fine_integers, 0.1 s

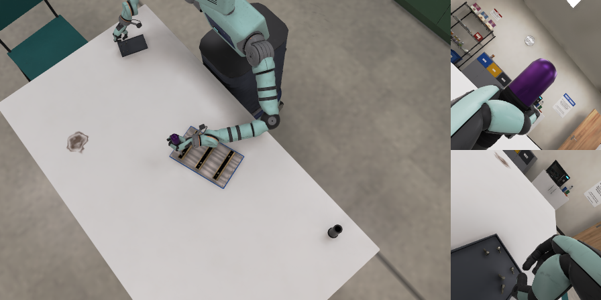R 466 -449 34, 6 -1 -100, 99 -11 6, 1, tips 15 29 90, 15 49 92, 6 37 62. L 646 236 195, 41 -90 16, -89 -43 -11, 0, tips 31 -52 87, 16 -29 66, 5 -26 63. Base. Camera 832 984 1909, -19 -29 -94, -76 64 -5
46596,-44944,3435,22980,20644,607,122,1469,2914,9044,1512,4940,9189,555,3651,6207,64574,23646,19491,13465,-9777,16993,0,3050,-5213,8709,1641,-2886,6622,479,-2573,6339,0,0,0

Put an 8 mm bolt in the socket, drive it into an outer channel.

46584,-44952,3437,22981,20643,612,105,1463,2922,9042,1506,4998,9185,553,3653,6149,64566,23666,19530,13514,-9819,16961,0,2826,-6308,8020,1733,-3688,4225,497,-3696,4565,0,-24,0
